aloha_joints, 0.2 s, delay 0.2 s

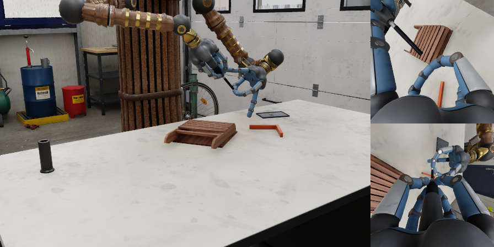R joints 55 86 -102 121 105 -43 22, 567 -25 1031, -1 70 -71, 84 40 37, 23, tips 0 -22 179, 22 -1 179, 0 20 178, -20 0 179. L joints 75 36 -89 111 87 -78 32, 564 85 915, 0 -84 -54, -100 -3 4, 0, tips 0 6 163, 139 0 164, 0 -6 163, -138 0 164. Torso joints 361. Base. Camera 1903 -1074 1266, -81 53 -27, 55 84 -2
[1.309, 0.624, -1.553, 1.941, 1.526, -1.365, 0.567, 0.00, 0.000, 0.006, 0.163, 0.139, 0.000, 0.164, 0.000, -0.006, 0.163, -0.138, 0.000, 0.164, 0.957, 1.503, -1.776, 2.109, 1.838, -0.749, 0.376, 0.12, 0.000, -0.022, 0.179, 0.022, -0.001, 0.179, 0.000, 0.020, 0.178, -0.020, 0.000, 0.179, 0.361, 0.000, 0.000, 0.000]

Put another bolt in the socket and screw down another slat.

[1.309, 0.624, -1.553, 1.941, 1.526, -1.365, 0.567, 0.00, 0.000, 0.003, 0.161, 0.142, 0.000, 0.161, 0.000, -0.001, 0.159, -0.139, 0.000, 0.164, 0.947, 1.497, -1.785, 2.104, 1.823, -0.743, 0.384, 0.04, -0.001, 0.009, 0.158, -0.022, 0.000, 0.145, 0.001, -0.022, 0.144, 0.023, 0.000, 0.144, 0.362, 0.000, 0.000, 0.000]
